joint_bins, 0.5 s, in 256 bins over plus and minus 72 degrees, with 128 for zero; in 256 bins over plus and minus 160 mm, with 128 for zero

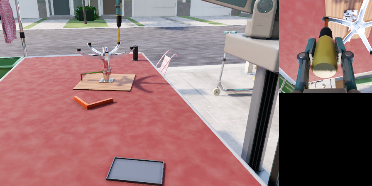R joints 43 103 157 157 0 -103 -26, 597 -520 372, 1 -1 -100, 30 95 -1, 34. Torso joints 694. Base. Camera 782 954 456, -19 -91 -36, -98 20 0

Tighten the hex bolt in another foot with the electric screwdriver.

128 128 128 128 128 128 128 53 128 128 128 128
